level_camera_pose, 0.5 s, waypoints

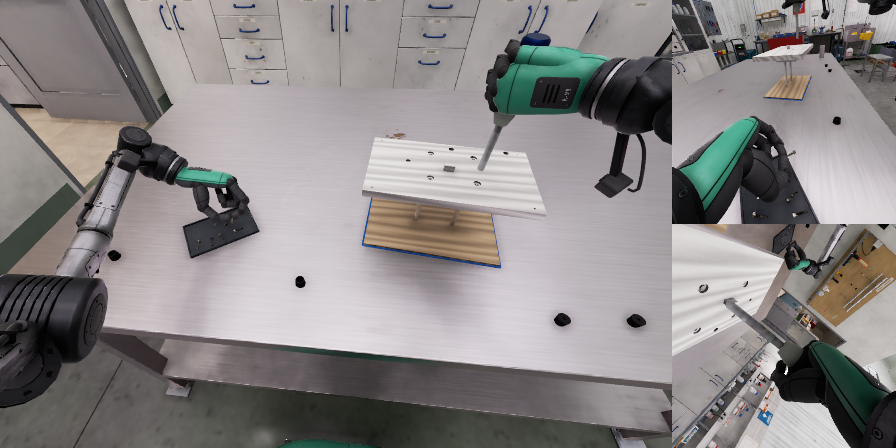R 240 179 443, 7 10 99, -99 16 6, 0, tips 35 64 102, 20 38 67, 5 37 67, -9 33 63, -22 31 60. L -221 443 400, 32 84 -44, -91 14 -38, 0, tips 18 -41 105, 19 -54 107, 6 -45 63, -10 -43 56, -22 -41 51. Base. Head 6 39. Camera 490, -1 75 66, 100 2 0
R560545361507510599401516506000t500500500i500500500m500500500r500500500l500500500 L445611350532584456409514462000t500500500i500500500m500500500r500500500l500500500 B500500500 E500500

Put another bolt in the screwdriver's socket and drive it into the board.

R550534354535500594406507534000t499501499i501506490m500508493r498511491l499510488 L459605347550563441416517448000t500497498i501504498l500500501
